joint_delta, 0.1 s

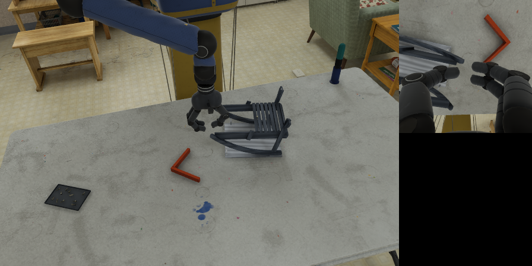R joints 89 30 -110 100 -71 -3 -105, 735 -125 160, -2 0 -100, -10 -100 1, 22, tips 0 -23 159, 15 21 160, -15 21 160. Torso joints 842. Base. Camera 1738 -322 1038, -74 12 -66, 22 97 -7

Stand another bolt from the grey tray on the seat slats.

R516536495503493513562508t500496500i500504500m500504500 T486 B500500500
